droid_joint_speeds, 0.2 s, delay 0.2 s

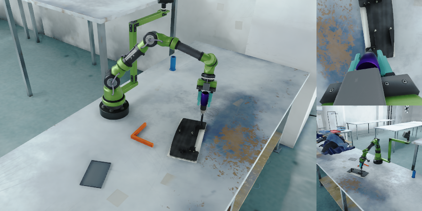R joints -40 38 -23 73 -30 86 66, 481 155 171, 11 -29 -95, -93 -37 1, 42. Camera 996 -1009 1005, -47 68 -56, 81 58 3

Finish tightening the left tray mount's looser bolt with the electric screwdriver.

[0.00, 0.02, 0.00, -0.01, 0.00, -0.01, 0.00, 0.66]
